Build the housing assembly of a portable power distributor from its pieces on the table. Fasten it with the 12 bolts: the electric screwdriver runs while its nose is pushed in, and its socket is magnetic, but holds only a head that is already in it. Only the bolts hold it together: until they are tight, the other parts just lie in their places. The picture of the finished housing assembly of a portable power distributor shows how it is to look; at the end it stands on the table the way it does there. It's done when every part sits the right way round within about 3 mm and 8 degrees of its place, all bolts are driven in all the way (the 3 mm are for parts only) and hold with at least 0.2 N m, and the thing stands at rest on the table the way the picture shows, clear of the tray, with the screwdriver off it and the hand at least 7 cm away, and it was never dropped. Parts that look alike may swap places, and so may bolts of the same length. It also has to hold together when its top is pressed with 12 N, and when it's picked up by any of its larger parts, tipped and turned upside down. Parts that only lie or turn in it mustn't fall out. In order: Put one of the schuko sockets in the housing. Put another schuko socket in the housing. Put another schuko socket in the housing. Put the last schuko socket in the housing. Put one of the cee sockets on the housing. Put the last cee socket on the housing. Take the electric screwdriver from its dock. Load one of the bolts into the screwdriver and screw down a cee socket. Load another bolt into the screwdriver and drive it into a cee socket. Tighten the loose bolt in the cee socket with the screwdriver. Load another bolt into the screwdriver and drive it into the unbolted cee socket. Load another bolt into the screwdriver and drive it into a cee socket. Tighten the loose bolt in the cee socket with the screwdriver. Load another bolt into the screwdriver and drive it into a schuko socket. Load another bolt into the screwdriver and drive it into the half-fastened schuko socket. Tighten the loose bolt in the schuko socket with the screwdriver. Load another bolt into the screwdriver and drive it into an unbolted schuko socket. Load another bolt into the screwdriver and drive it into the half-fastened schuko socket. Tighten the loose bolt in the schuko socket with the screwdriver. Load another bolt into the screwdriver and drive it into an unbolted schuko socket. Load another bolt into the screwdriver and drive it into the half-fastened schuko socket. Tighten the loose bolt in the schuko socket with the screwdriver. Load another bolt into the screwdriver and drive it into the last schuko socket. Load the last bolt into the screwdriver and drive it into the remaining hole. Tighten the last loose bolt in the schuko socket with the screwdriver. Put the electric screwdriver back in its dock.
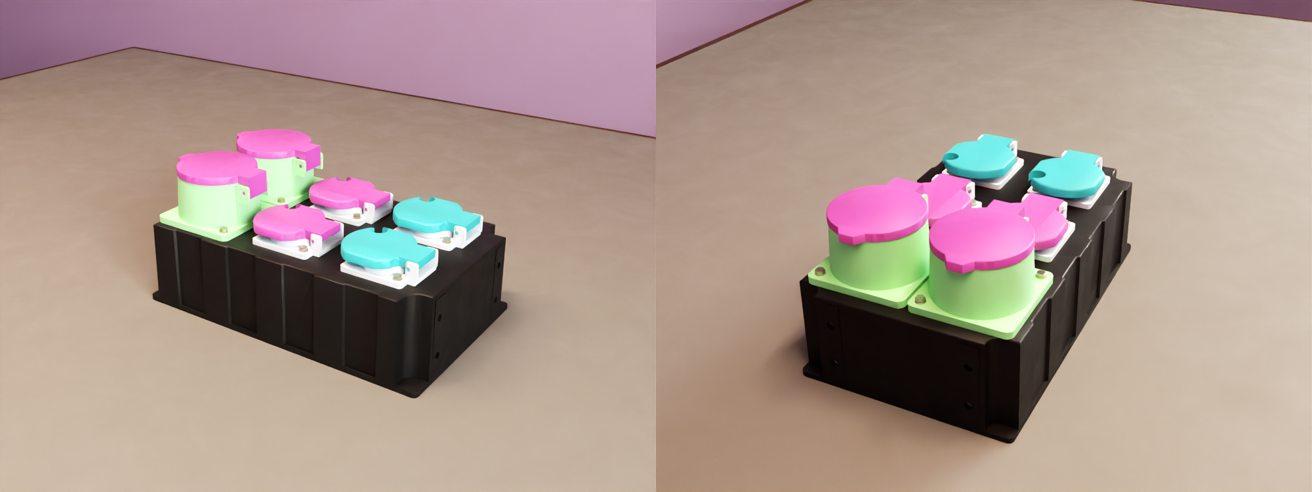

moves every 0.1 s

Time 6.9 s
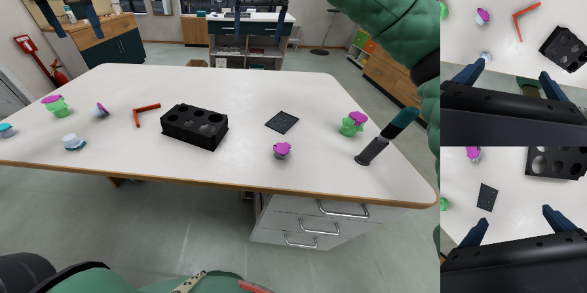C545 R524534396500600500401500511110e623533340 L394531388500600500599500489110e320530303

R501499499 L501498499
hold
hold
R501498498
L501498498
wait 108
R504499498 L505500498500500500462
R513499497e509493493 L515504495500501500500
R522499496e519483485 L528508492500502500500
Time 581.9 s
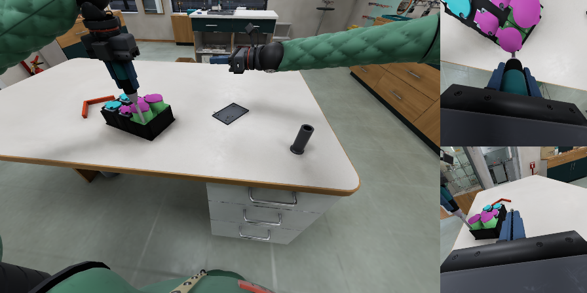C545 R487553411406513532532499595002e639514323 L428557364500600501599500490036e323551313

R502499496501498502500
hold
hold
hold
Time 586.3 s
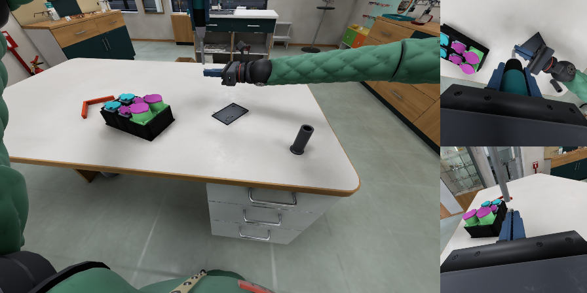C546 R480565411405511529529500596002e636527329 L480524411500600500599500490036e375503347

L502502501
hold
hold
hold
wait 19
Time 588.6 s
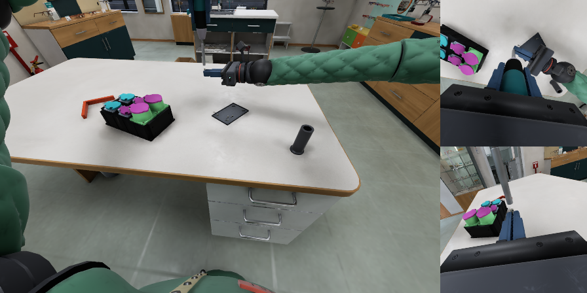C546 R480565411405511529529500596002e636527329 L480525411501600501599499490036e375504348

L501499499
L501501498
L501503498
R501498499 L500503499
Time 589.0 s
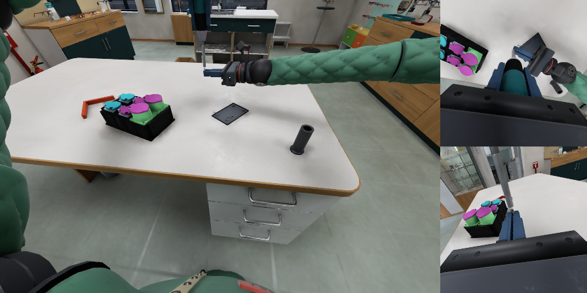C546 R480565411405511529529500596002e636527329 L480527411501600501599499490036e375505348

L500502499
L501501498
L501501498
L500502499
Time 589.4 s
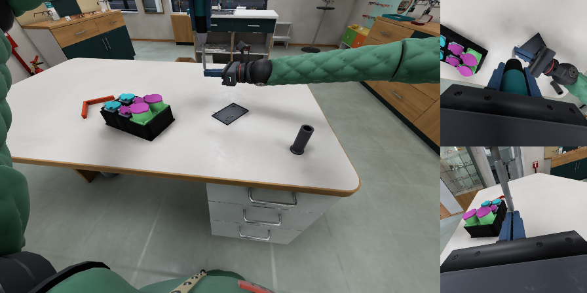C546 R480565411405511529529500596002e636527329 L480528411501600501599500490036e375505348

L500503499
L500504499e504503503
L501504498
hold
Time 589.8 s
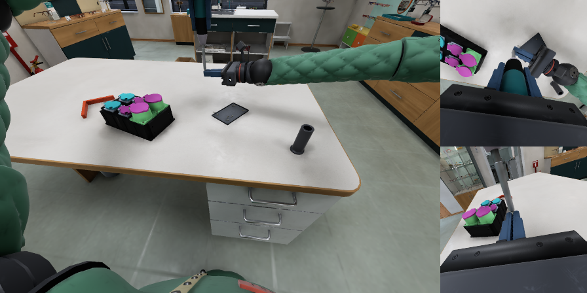C546 R480565411405512529529500596002e636526329 L480529411501600501599499490036e374505348

L500502499
L500503499
hold
hold
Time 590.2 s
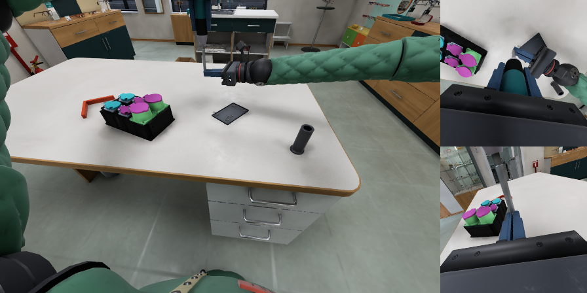C546 R480565411405512529529500596002e636526329 L480530411501600501599499490036e374505348

L500500499
L500498499
L500497499
hold
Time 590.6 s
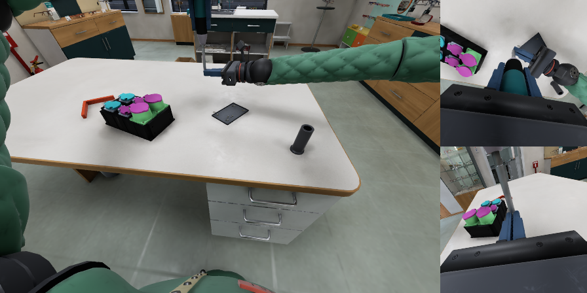C546 R480564411405511529529500596002e636526329 L480529411501600501599499490036e374505348

hold
hold
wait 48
R500498499500500501514
R500498499500500501507
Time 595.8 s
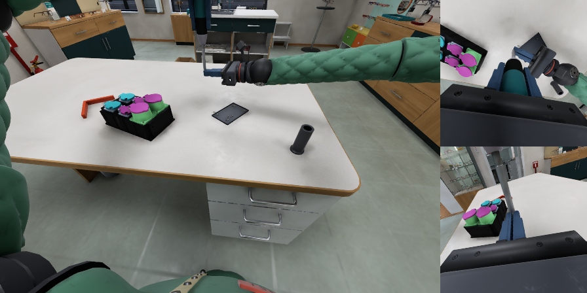C546 R480565411405511529529500596006e636527329 L480529411501600501599499490036e374505348

hold
R500499498500500500494
R500499498500500500497
hold
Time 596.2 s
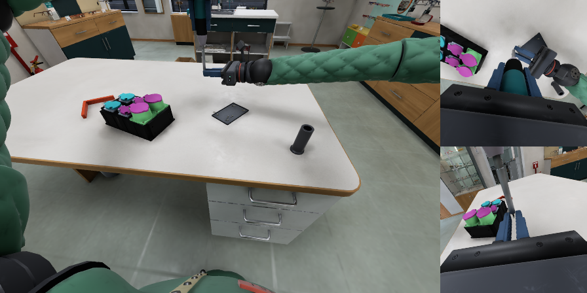C546 R480564411405511529529500596010e636527329 L480530411500600500599500490036e374505348

R502499498 L500497498
R510498496500500500497 L491497498
R520497494 L480496497
R526496492e514492487 L466499492
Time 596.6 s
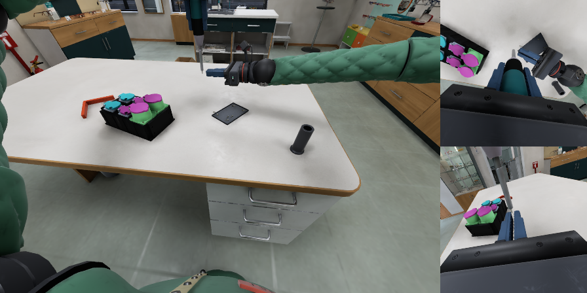C546 R484564410405511529529500596005e639525326 L476530410501600501599499490036e371506346

R525495491500500500504 L461501487
R520497493 L456505485e467512483
R513497495 L454508484
R506498497 L453509484499501501500
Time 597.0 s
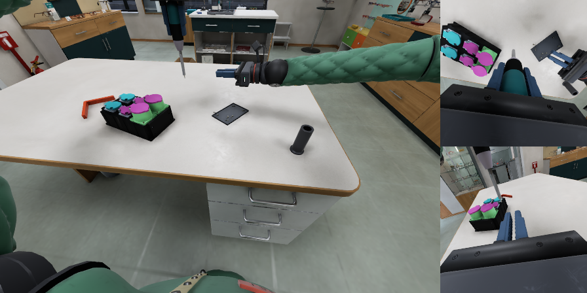C546 R493563408405511529530500596008e645523321 L458533405501600501599499490036e355511338

L453510483
L454509483e468515476
L455508483
L455507482
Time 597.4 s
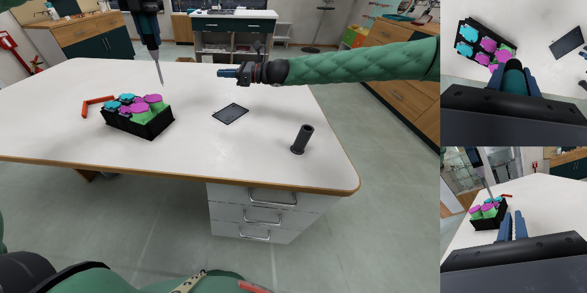C546 R493563407405511529529500596008e645522320 L440538399500600500599500489036e340517326

L456508482500501500500
L460510484e475515475
L467512487
L478512491500500501500
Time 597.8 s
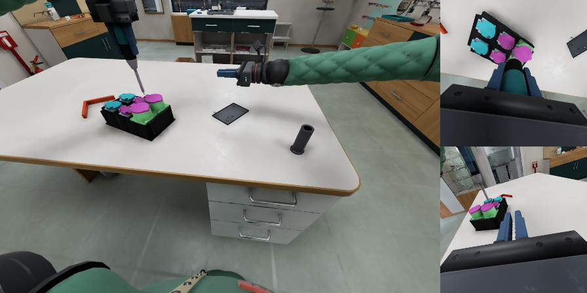C545 R493563408405511529529500596008e645522321 L421543392500600501599500488036e328524314

L488513494
L496510497
R501498499 L499506498
L501502499
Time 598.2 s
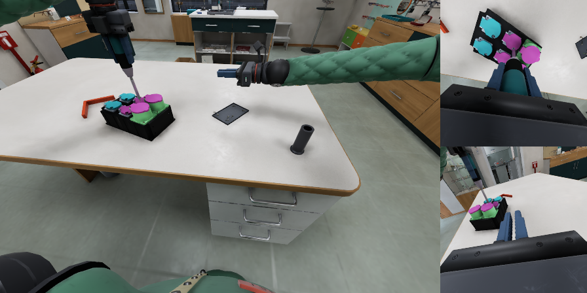C546 R493563408405511529529500596008e645522321 L417549391500600500599500488036e325527311

hold
hold
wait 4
R500499501499501500500
R499500505496503499500
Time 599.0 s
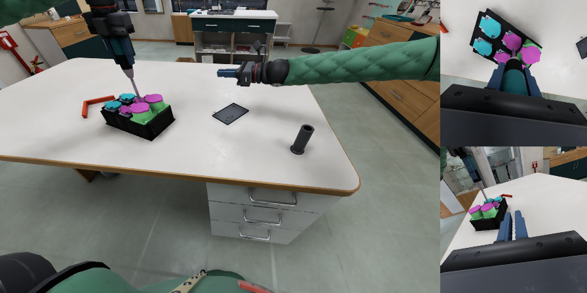C545 R493563408405511529530500596008e645522321 L417549391500600500599500488036e325528311

R497502509492506499500
R496504512488509498500
R496508515484511498500
R496510517481514498500
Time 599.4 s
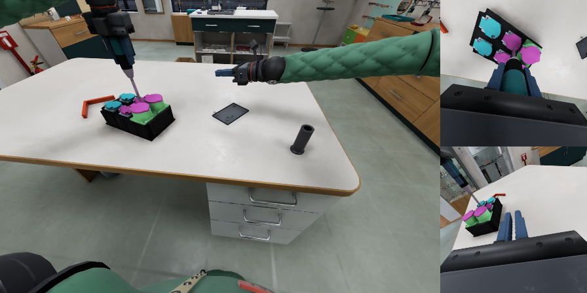C545 R492566414410519538541516590008e642519323 L417549391500600500599500488036e325528311

R496513517479516497500
R497517515476518496500
R498520513474520495500
R500524508472521494500
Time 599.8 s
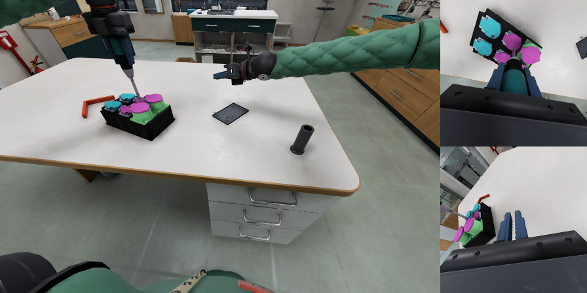C546 R490574421423539550563541566008e635516327 L417549391500600500599500488036e325528311

R503525503471522493500
R505524496470523491500
R507522490471523490500
R509518485472523490500
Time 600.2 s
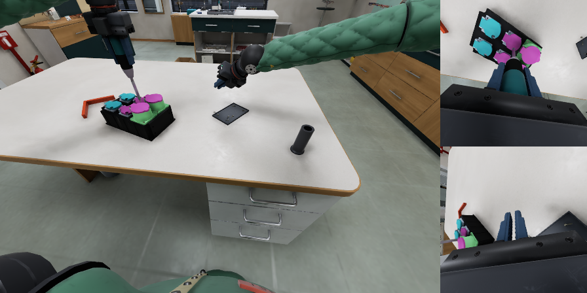C546 R492583421442565549581552527008e625507330 L417550391500600500599500488036e326527311

R511515480472523489500
R513510476474522488500
R513505473476520487500
R512500472479517487500
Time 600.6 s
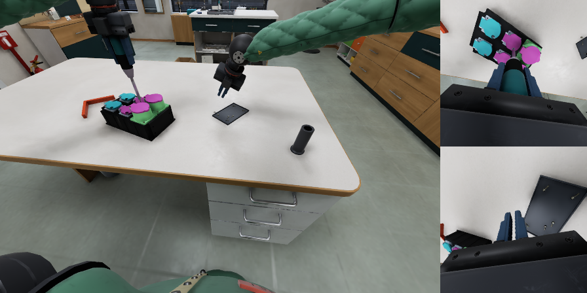C546 R497590411472591531590536475008e615498332 L418550391500600500599500488036e326527311

R511497471481516488500e475485505
R510494472483515489500
R507492474485512490500
R506492478487509492500
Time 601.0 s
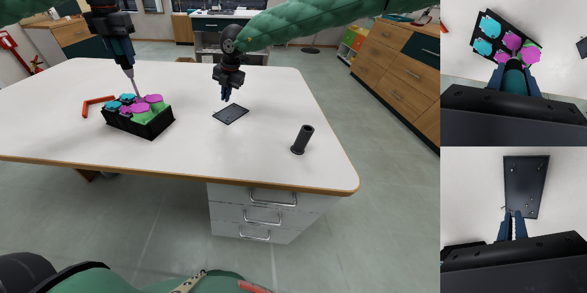C545 R501588400493599511585512449008e608490332 L418550391500600500599500488036e326527311

R505493483490507494500
R504494487493505495500
R503495492496503497500
hold
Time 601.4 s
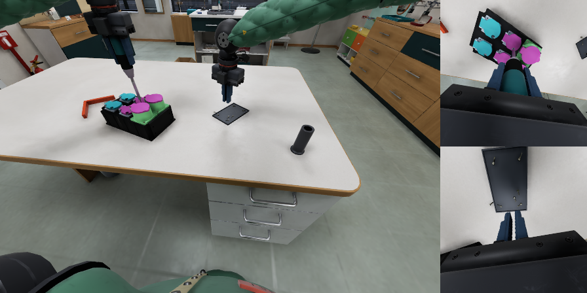C546 R502586394500600500581500442008e605488332 L418550391500600500599500488036e326527311

hold
hold
hold
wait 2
R501505498
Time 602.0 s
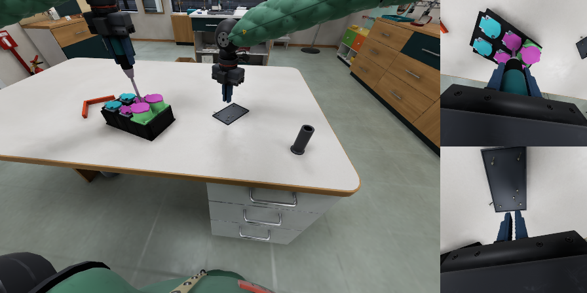C546 R502587394500600500581500442008e605488332 L418550391500600500599500488036e326527311

R501515498
R501524498
R501529498 L501497499
R500528498
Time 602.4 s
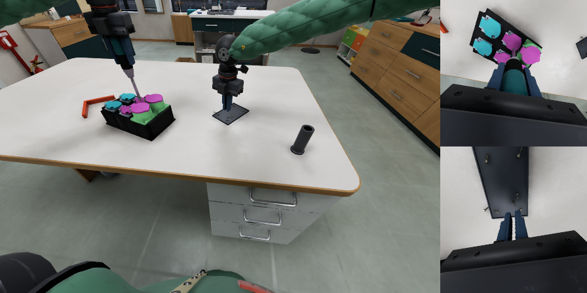C546 R503598394500600499581500442008e604492334 L418550391500600500599500488036e326527311

R500523498
R501517498e492510509
R501511499
R500504499
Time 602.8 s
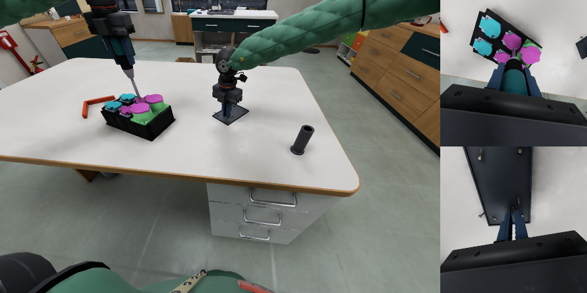C546 R502605394500600500581500442008e603495337 L418550391500600500599500488036e326527311

hold
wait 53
R501499499
hold
R501499499 L501498499e501497503
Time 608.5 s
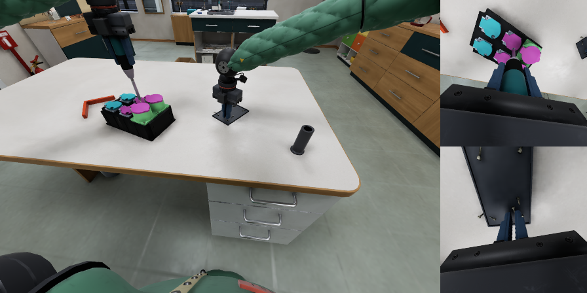C546 R503605394500600500581500442008e603496337 L418550391500600500599500488036e326528311

hold
Re494500508 Le500492502
Re494499509 Le500491502
Re493496510 Le500488502
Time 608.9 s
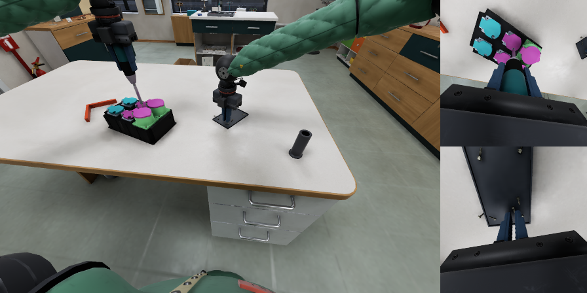C546 R503610394500600500581500442008e602498338 L418555391500600501599500488036e325529311

Re493497511 Le499489502
Re493497511 Le500488502
Re493496510 Le500487502
Re493496510 Le500487502
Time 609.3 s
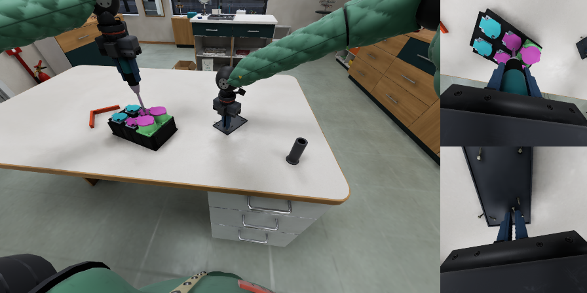C546 R503620394500600500581500442008e601503341 L418565391500600501599500488036e324533310

Le500488503
Le501489503
Le501490503
L501496499
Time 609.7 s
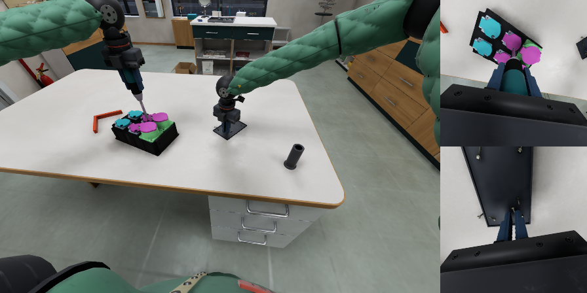C546 R503627394500600500581500442008e599507343 L418572391500600501599500488036e323535309

Le502493504
R501498499
hold
hold
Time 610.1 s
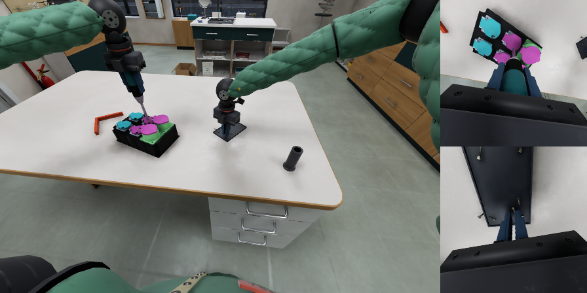C546 R503629394500600500581500442008e599508343 L418574391500600500599500488036e323535309

hold
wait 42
L501497498
R501500499 L501500498
R502502499 L501504498
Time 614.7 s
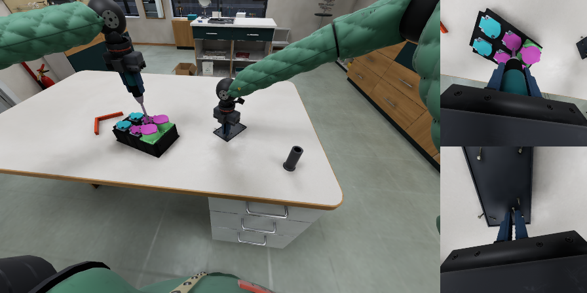C546 R503629394500600500581500442008e599508343 L418575391500600500599500488036e323535309

R501503499 L501506498
R501503499 L501505498
R501503499 L501503499
R501503499 L501502499
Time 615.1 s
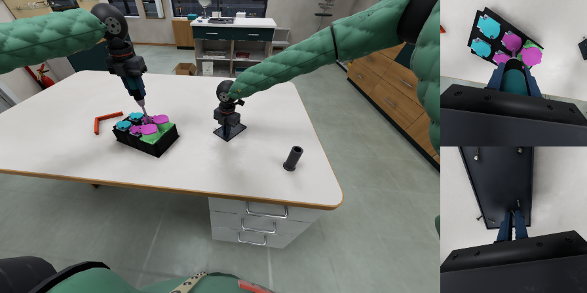C546 R503631394500600500581500442008e599509344 L418578390500600501599500488036e323537309

L501501499
hold
L501499498
hold
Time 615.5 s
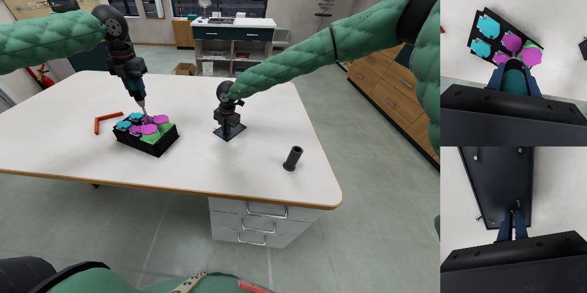C545 R503632394500600500581500442008e599509344 L418578391500600501599501488036e323537309

hold
hold
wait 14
L499499499
L498499500
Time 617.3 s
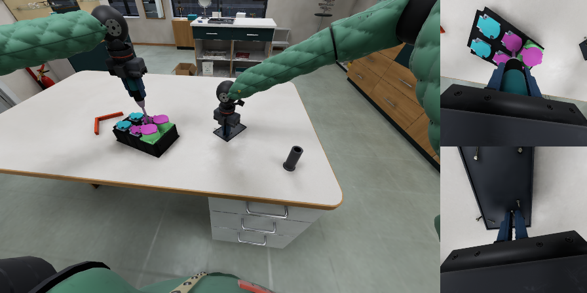C545 R503632394500600500581500442008e599509344 L417579391500600500599500488036e322537309

L498497499
L501496497
L503496496
L505496498
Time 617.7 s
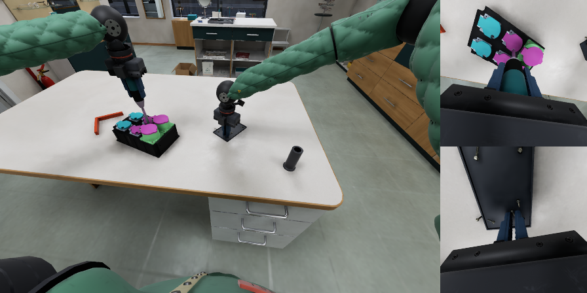C546 R503632394500600500581500442008e599509344 L418579390499600501599501488036e322537308

L504497500
L502498501
L500498501
L499497501e501498503
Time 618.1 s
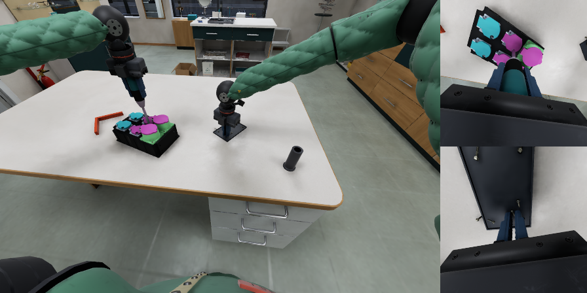C546 R503632394500600500581500442007e599509344 L418579391499600500599501488036e323537309

L499497499
L499497497
L500498497
L502496499
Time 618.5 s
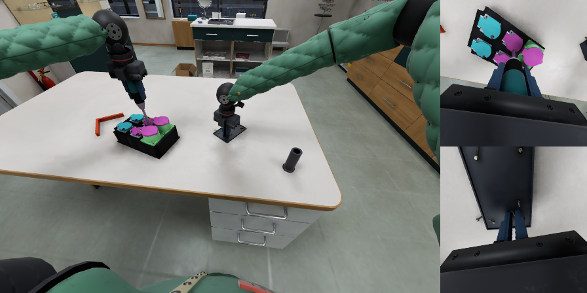C545 R503634394500600500581500442008e598510345 L417581390500600500599500488036e322539308

hold
L502497499
L502498499
hold
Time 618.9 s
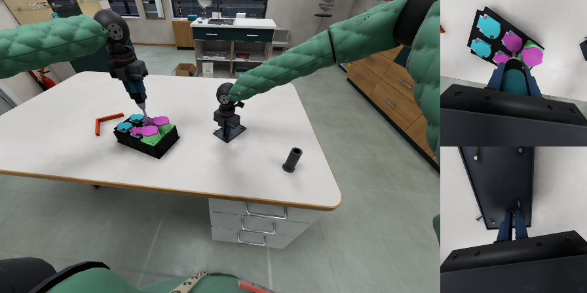C546 R503634394500600500581500442008e598510344 L418581390499600500599501488036e322538309

hold
hold
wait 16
L502498499
L502499499
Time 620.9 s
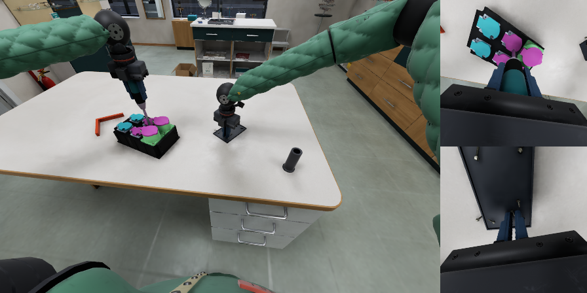C546 R503634394500600500581500442008e598510344 L418581391499600500599501488036e323538309

L501499499
L501499499
hold
hold
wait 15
